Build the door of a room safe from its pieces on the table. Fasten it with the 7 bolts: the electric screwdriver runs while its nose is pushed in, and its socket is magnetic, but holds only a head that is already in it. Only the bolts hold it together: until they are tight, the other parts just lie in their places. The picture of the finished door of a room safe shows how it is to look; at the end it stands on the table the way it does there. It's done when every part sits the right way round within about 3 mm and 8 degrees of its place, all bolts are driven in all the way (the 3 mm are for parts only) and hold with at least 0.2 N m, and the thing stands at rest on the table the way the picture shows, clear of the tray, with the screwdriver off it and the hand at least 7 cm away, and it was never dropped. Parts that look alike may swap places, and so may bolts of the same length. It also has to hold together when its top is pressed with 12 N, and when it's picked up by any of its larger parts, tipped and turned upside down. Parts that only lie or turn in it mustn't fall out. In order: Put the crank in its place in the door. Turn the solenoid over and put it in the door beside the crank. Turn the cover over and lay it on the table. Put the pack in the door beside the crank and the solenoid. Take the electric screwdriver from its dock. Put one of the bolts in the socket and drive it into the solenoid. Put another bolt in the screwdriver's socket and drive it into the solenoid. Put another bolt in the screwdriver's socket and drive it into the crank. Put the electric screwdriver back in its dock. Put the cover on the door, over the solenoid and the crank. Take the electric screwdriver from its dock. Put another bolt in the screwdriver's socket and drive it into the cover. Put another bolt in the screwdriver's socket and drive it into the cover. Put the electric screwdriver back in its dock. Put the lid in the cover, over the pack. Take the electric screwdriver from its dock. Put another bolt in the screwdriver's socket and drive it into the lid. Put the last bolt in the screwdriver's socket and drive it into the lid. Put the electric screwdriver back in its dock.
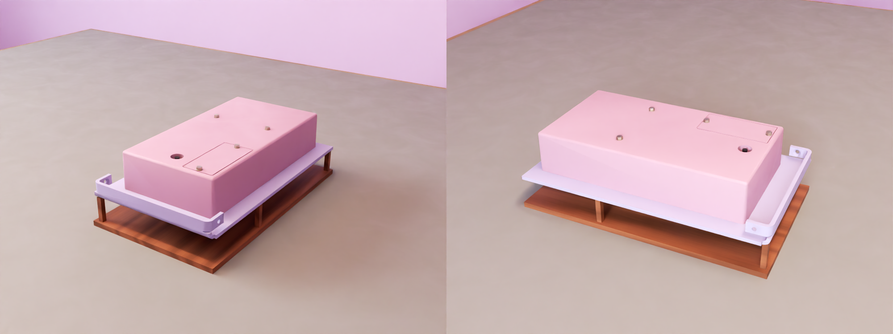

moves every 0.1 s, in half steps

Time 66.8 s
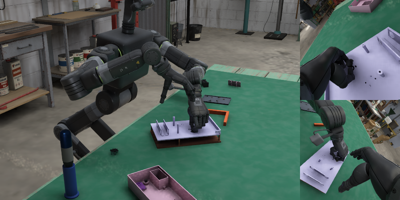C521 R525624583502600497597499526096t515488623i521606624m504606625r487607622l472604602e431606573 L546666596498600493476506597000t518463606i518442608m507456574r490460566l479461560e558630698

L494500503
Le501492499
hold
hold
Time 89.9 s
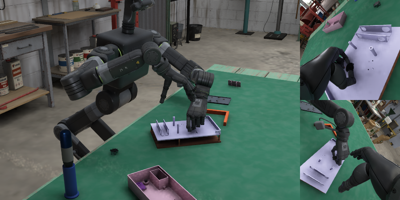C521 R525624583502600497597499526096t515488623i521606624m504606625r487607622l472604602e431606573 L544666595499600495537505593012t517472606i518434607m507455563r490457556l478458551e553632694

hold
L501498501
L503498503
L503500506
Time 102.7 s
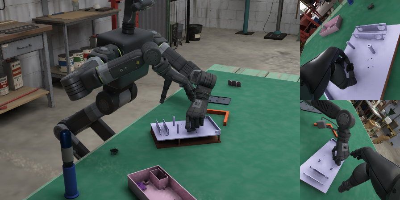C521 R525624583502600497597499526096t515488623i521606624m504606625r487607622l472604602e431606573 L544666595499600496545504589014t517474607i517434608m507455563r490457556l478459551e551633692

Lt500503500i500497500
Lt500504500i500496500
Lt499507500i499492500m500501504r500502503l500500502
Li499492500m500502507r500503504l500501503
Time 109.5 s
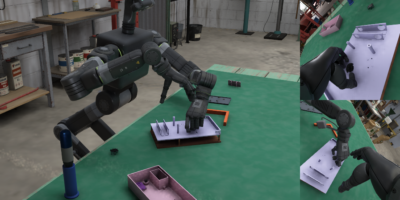C521 R525624583502600497597499526096t515488623i520606624m504599626r488603622l472603603e431606573 L544666595499600495545505589022t517479606i517427607m506456574r490460566l479461559e551633692

Ri495500500m501442464r502438474l505451500
Rm502455454r502444453l507437474 Li499500500
Ri498500500m502479465r503468451l505455454
Rl503483458
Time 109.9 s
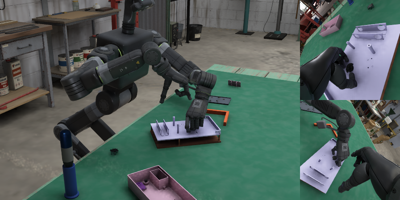C521 R525624583502600497597499526072t515488623i516604624m506544580r490540574l478538572e431606573 L544666595499600495545505589022t517479606i517427607m506456574r490460566l479461559e551633692

Rm501498493r500499490
Rm500500495l501500496
Rr500500498l501500498
hold
Rr500500498
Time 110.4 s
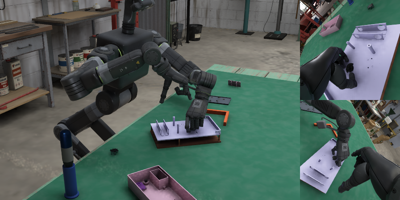C521 R525624583502600497597499526072t515488623i516606624m506544574r490539568l479539560e431606573 L544666595499600495545505589022t517479606i517427607m506456574r490460566l479461559e551633692

Rr500500498
R494500503500498500500t500505501i500495501r500501498 L498492504
R487506501500496500500t500511501i500489501 L498480504i500500501e504484499
R472516497500490500500t500511501i500489501 L500462503e513468499
R453526492500482500500t500511500i499487496 L500446503e520450498
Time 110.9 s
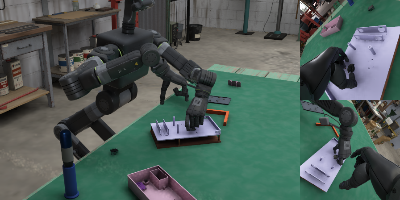C521 R522626583502600497596499529057t515497624i516595625m506544574r490540566l479539560e428606574 L544663595499600495545504589022t517479606i516427608m506456574r490460566l479461559e552630692

R435540487500472500500t500510495i499486488 L503436506500498500500i500500499e530444505
R423550483500462500500t500512487i501486483 L505432514500490500500e538442514
R416556481500454500500t500512483i500496491 L516438534500478500500e556446538
R413554481500450500500t500506489i501498493 L531446559500464500500e573448568
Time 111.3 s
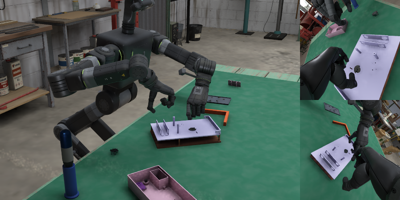C521 R508636579503600498586498551034t516512613i516579610m506544574r490540566l479539560e416604578 L545651598500600495539504592022t517479606i517427607m506456574r490460566l479461559e560619696

R410554481500448500500t500502496i500501500 L538460572500456500500
R407556478499444501500t500504500i501494498m500500499r500500499l500501499 L537470570500458503500e554476570
R409556477499444501500t500511498i501489496m500500497r500500497l500500497 L527478554500468503500
R411554477500444500500t501517496i502484494 L519482537501480501500
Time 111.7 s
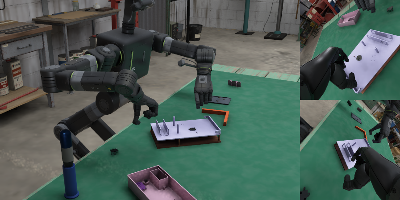C521 R490647574504600498563499578026t516518609i516574608m506544573r490540565l479539559e408602581 L553645611501600495513505599022t517479606i517427607m506456574r490460566l479461559e572614710

R411554480500446500500t500498498i499504499m500500501r500500501l500500501 L509490521
R410552478500448500500l500500502 L505494509500496500500
R414550480499456501500
R424544484499466501500t500495500
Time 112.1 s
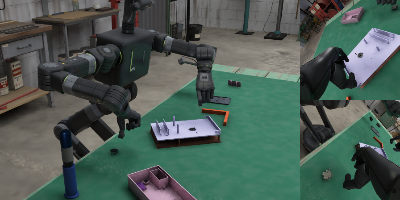C521 R472658569505600500533498594028t516517607i516577607m506544574r490540566l479539559e404600583 L554644613501600495509505600022t517479606i517427607m506456574r490460566l479461559e573613713

R441534487499476501500
R461524491500484500500
R478512494500490500500
R490504498
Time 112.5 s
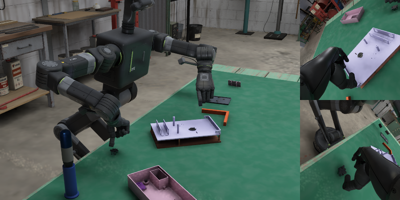C521 R463663567505600501521498598030t516516607i516578607m506544574r490540566l478539559e403599584 L554644613501600495509504600022t517479606i517427607m506456574r490460566l479461559e573613713

hold
hold
hold
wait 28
R500504503
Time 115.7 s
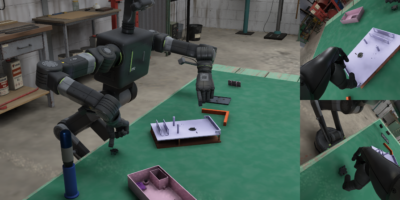C521 R463664567504600501520499598030t516516607i516578607m506544574r490540566l478539559e403599584 L554644613501600495509504600022t517479606i517427607m506456574r490460566l479461559e573613713

R499514501
R499530501499502501500
R497538500
R497538503
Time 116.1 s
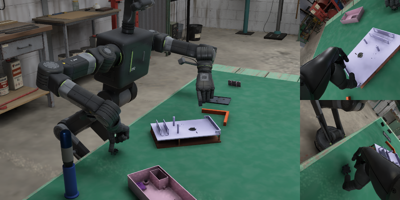C521 R463670566504600500521499598030t516516607i516578607m506544574r490540566l478539559e404600584 L554644613501600495509504600022t517479606i517427607m506456574r490460566l479461559e573613713

R497532503
R500524503
R499518501
R499510501
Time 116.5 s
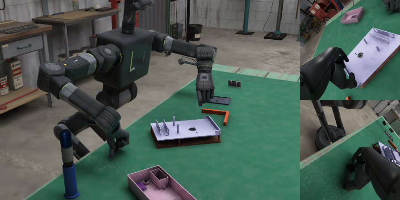C521 R463675566504600500521499598030t516516607i516578607m506544574r490540566l478539559e405601583 L554644613501600495509504600022t517479606i517427607m506456574r490460566l479461559e573613713

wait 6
R500498503
hold
R500500503
hold
R500502503
hold
hold
hold
hold
L500496503
hold
hold
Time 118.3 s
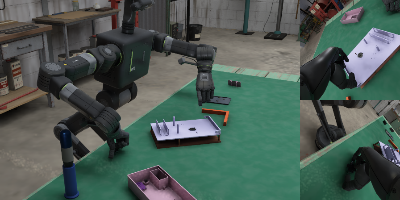C521 R463676566504600499521500598030t516516607i516578607m506544574r490540566l478539559e405601583 L554644613501600495509504600022t517479606i517427607m506456574r490460566l479461559e573613713

R500500503t500503500i500497500m500500499r500500499
R500498503t500505499i500496499m500500497r500500497l501500497
hold
Rt500504499i500496500m500500497r500500497
Ri500497500m500500497r500500497l501500497
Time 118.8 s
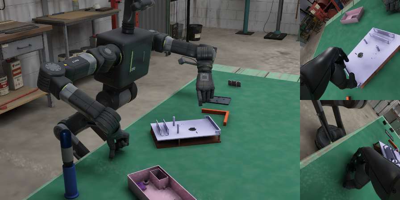C521 R463676566504600500521499598025t516520606i516575606m506544571r490540564l479539557e405601583 L554644613501600496509504600022t517479606i517427607m506456574r490460566l479461559e573613713

Rt500503500m500500497
R499498501t501503500m500500497r500500497
R499500501i500497500m500500497r500501497l500501498
Rt501503499m500500497
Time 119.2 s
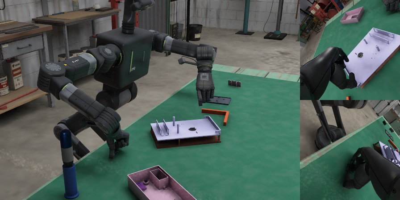C521 R463676566504600500521499598023t516521606i517574607m506544567r490540560l479539554e405601583 L554644613501600495509504600022t517479606i517427607m506456574r490460566l479461559e573613713

Rt501504499i501496499m500500497
Rr500501499l500501499
hold
R499500501i500496500
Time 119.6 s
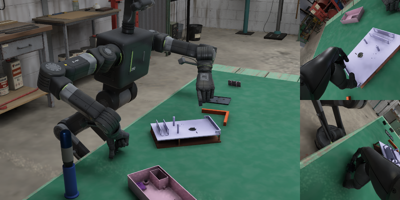C521 R463676566504600500521499598023t517521606i517573607m506544564r490541558l479541552e405601583 L554644613501600495509504600022t517479606i517427607m506456574r490460566l479461559e573613713

Rr499501499
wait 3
Rt500504500
hold
hold
Re504490499
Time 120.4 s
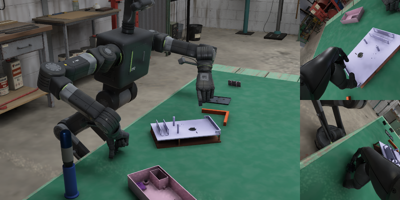C521 R463676566504600500521499598023t517521606i517573607m506544564r490542558l479541552e405601583 L554644613501600495509504600022t517479606i517427607m506456574r490460566l479461559e573613713

hold
hold
hold
R500500503t500504499
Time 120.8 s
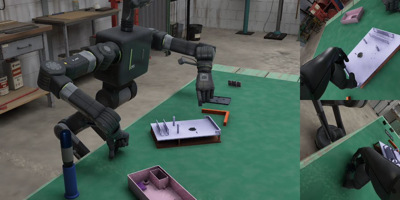C521 R463676566504600500521499598023t516521606i517573607m506544564r490542558l479541552e406600583 L554644613501600495509504599022t517479606i517427607m506456574r490460566l479461559e572612713

hold
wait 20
Lt500501502i499499503
Lt501506510i499492512
Lt501516517i498479517
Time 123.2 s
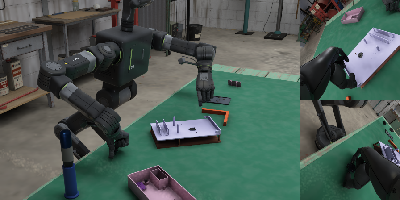C521 R463676566504600500521499598023t516521606i517573607m506544564r490542558l479541552e406600583 L554644613501600495509504600025t517481609i516424612m506456574r490460566l479461559e572612713

Lt497527515i499473513
Lt499525507i501478504
Lt499517500i501490499
Lt500507498i501497499
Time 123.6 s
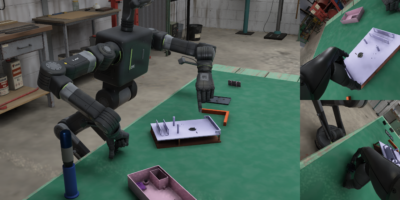C521 R463676566504600500521499598023t516521606i517573607m506544564r490542558l479541552e406600583 L554644613501600495509504600066t516509624i515398625m506456574r490460566l479461559e572612713

Lt499504499
hold
Ri501496499
hold
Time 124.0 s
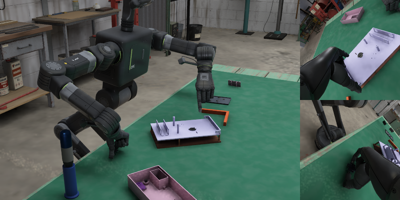C521 R463676566504600500521499598023t516521606i517573607m506544564r490542558l479541552e406600583 L554644613501600495509504600071t515513623i516397625m506456574r490460566l479461559e572612713

R500494503 L501496504t500490502i499505501
R500484506 L508492506494496503500t500488502i499511501
R504468507500504500500 L520484512489488508500t500488501i500511500
R513446510501512504500 L535474519478478515500t500489500
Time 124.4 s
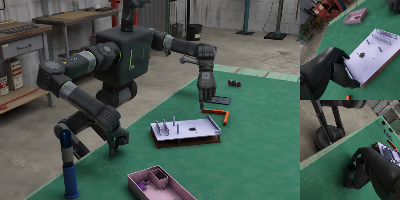C521 R463672567504600500523499597023t516521606i517573607m506544564r490542558l479541552e405599583 L556642614498600491504509600052t515500625i515409626m506456574r490460566l479461559e573613715

R528432512504522510500 L549464528470468521500t500490500i500507499
R552424514508534514500 L557460534461460526500t500489500i500511500
R573428516509544519500 L557458534457456530500t500489500i500513500
R590432519514552523500 L554460534454452533500t500490500i500512500
